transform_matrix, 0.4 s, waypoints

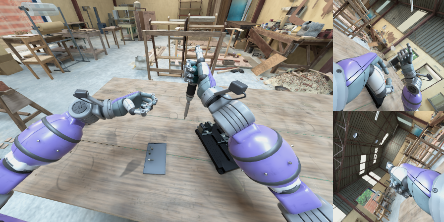R 538 47 392, 24 95 20, 95 -27 17, 0, tips 54 100 78, 22 35 61, 5 32 59, -11 29 55. L 442 100 285, -28 -96 -3, -96 28 -2, 6, tips 18 -32 106, 18 -62 108, 7 -44 74, -10 -41 66. Base. Head 10 42. Camera 182 15 516, 73 13 -67, 18 -98 0
right matrix: -0.213 0.948 0.236 0.538 -0.146 -0.270 0.952 0.047 0.966 0.168 0.195 0.392; gripper: 0.000; thumb: 0.054 0.100 0.078; index: 0.022 0.035 0.061; middle: 0.005 0.032 0.059; ring: -0.011 0.029 0.055
left matrix: -0.032 -0.959 -0.280 0.442 -0.022 0.281 -0.960 0.100 0.999 -0.025 -0.030 0.285; gripper: 0.006; thumb: 0.018 -0.032 0.106; index: 0.018 -0.062 0.108; middle: 0.007 -0.044 0.074; ring: -0.010 -0.041 0.066
base: 0.000 0.000 0.000
head: 0.178 0.734

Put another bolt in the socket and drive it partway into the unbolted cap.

right matrix: -0.193 0.857 0.478 0.598 -0.048 -0.495 0.867 -0.043 0.980 0.145 0.137 0.348; index: 0.022 0.038 0.060; middle: 0.005 0.036 0.056; ring: -0.011 0.032 0.051
left matrix: -0.110 -0.957 -0.267 0.443 -0.277 0.288 -0.917 0.103 0.954 -0.027 -0.297 0.286; thumb: 0.017 -0.032 0.106
